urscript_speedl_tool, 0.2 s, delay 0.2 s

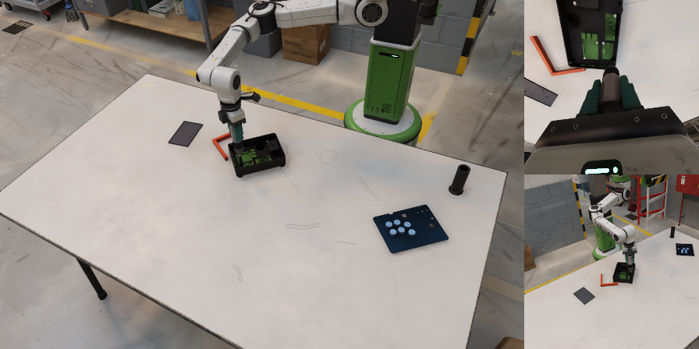R -176 934 1080, 0 100 -1, 50 0 -87, 33. Base. Camera 1897, -7 73 68, 100 9 0

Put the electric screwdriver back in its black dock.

speedl(in_tool([0.000, 0.000, 0.000, 0.00, 0.00, 0.00]), a=5)
rq_move(255)
set_base([0.000, 0.000, 0.00])
